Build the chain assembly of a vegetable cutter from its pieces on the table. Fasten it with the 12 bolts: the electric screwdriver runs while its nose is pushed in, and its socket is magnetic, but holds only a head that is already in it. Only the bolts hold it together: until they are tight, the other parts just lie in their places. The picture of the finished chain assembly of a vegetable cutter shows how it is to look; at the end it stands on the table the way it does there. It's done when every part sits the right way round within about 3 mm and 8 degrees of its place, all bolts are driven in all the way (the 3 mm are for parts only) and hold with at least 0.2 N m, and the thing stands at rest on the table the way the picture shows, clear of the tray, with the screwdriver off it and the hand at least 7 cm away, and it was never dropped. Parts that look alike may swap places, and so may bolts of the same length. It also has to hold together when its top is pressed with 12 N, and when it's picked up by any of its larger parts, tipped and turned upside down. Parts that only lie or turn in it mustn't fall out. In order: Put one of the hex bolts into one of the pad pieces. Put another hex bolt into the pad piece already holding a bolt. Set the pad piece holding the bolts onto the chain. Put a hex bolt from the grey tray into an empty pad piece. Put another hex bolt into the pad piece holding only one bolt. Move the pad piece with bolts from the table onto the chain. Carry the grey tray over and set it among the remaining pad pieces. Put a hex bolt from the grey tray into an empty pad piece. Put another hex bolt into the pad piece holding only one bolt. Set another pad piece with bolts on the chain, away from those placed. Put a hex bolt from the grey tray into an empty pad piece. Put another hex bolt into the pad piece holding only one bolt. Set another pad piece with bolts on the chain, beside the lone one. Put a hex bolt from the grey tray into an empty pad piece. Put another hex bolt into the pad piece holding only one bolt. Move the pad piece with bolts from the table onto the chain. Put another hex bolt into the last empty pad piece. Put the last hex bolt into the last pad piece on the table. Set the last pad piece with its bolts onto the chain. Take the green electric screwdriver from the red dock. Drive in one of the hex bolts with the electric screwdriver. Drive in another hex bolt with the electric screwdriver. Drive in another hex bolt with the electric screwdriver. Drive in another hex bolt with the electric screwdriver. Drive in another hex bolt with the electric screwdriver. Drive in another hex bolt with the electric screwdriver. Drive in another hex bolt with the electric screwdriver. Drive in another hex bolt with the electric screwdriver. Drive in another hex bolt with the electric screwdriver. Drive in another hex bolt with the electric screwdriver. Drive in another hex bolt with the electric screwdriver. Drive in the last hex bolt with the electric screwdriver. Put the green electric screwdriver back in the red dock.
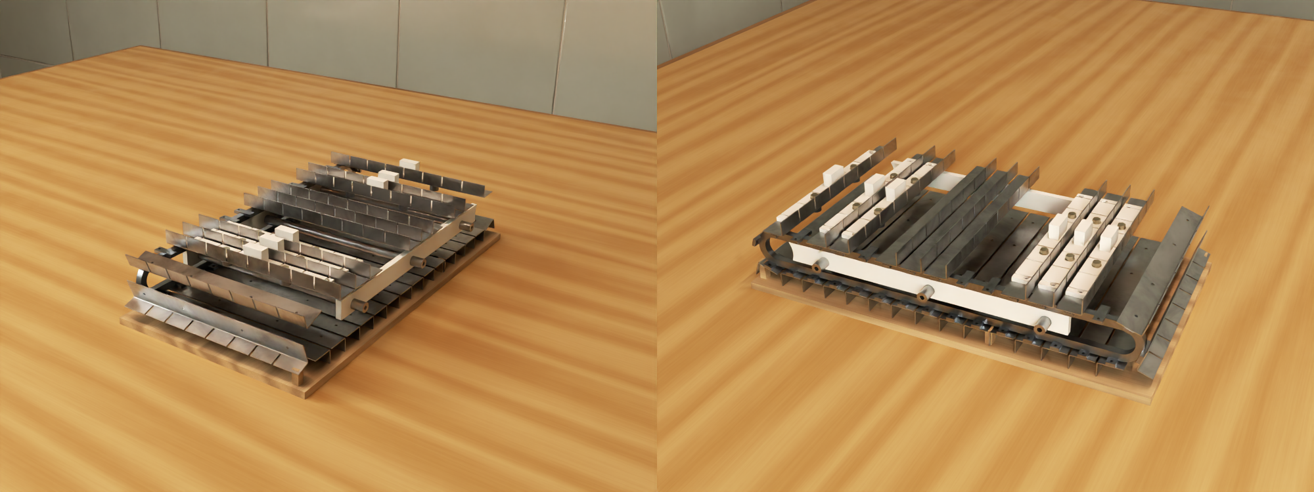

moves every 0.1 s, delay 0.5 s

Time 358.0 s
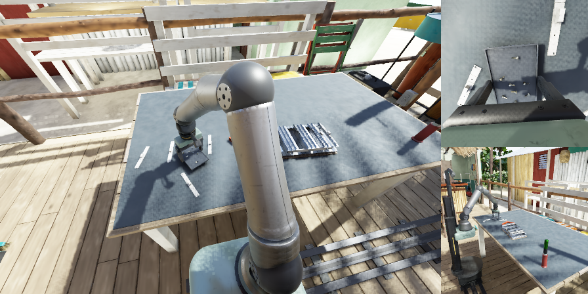C547 R464650375499600501423500436096e509536318

R500499499
hold
hold
hold
hold
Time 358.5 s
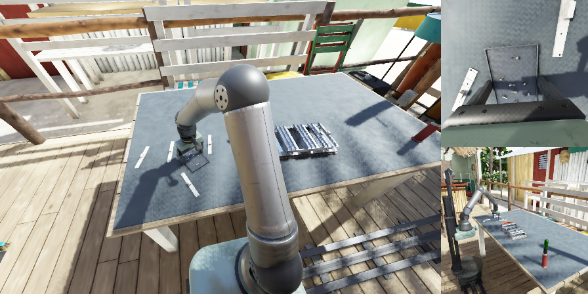C547 R464655375499600501423500436096e508538320

hold
hold
hold
hold
hold
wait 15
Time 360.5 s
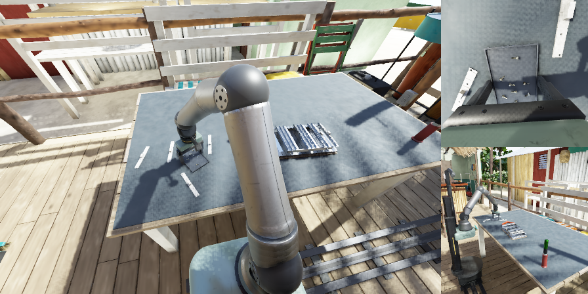C547 R463655375499600502423501436096e508538320

hold
hold
hold
hold
hold
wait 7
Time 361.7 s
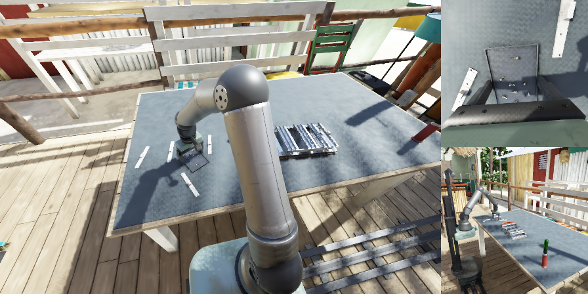C547 R463655375499600501423500436096e508538320

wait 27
R500502500499500500514
hold
hold
hold
hold
R500498500
R500494500
R499490500501500501500
R499488500502499502460
R498490503505497505460
R495495506509495508460
